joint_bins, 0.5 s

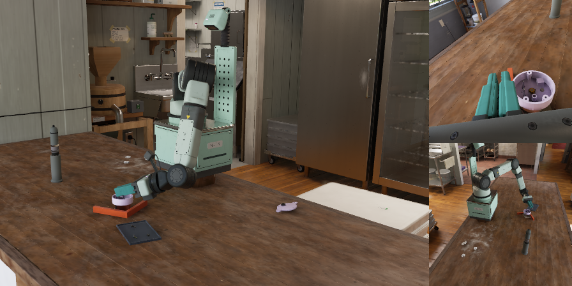R joints -57 73 -12 90 -57 70 -22, 436 159 92, 48 -82 -32, -87 -50 0, 6. Camera 1214 1442 597, -66 -71 -23, -74 68 1

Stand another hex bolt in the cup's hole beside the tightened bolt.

119 122 128 161 126 116 153 11
